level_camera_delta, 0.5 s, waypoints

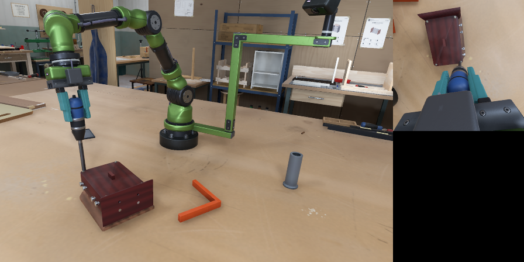R -297 209 641, 16 98 -14, -72 2 -70, 36. Camera 450, 2 35 94, 100 -5 0

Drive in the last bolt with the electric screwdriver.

R499508499498499501490
